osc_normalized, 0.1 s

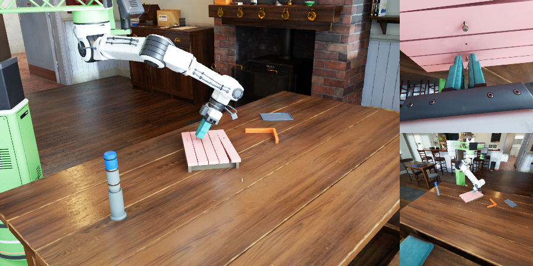R 738 -176 60, -51 -9 -85, 17 -99 0, 13. Base. Camera 640 -1607 625, 6 93 -36, 100 -8 -3

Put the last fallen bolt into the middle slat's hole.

[0.001, 0.001, 0.038, 0.000, 0.000, 0.000, 0.72, 0.000, 0.000, 0.000]
